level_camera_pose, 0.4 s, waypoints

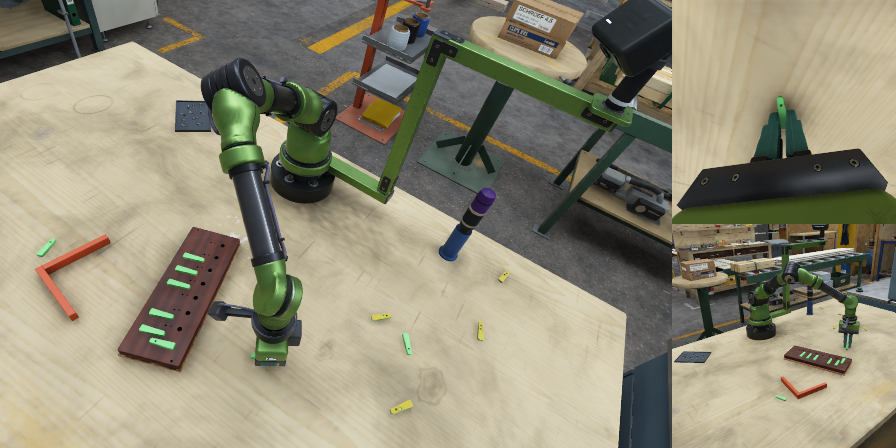R 1 688 270, 0 100 0, -4 0 100, 12. Camera 1460, 13 74 65, 98 -18 0
R500672318500600500496500600012

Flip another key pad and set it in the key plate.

R501673317500600500496500600027
